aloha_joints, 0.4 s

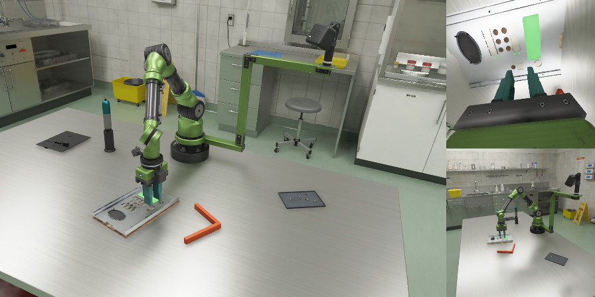R joints 13 35 31 102 -39 57 -64, 422 82 54, 0 0 -100, -98 21 0, 30. Camera 1200 601 703, -84 -31 -44, -38 92 7
[0.225, 0.616, 0.544, 1.781, -0.674, 1.000, -1.122, 0.32]

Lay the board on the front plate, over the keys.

[0.365, 0.498, 0.557, 1.862, -0.611, 1.018, -1.051, 0.36]
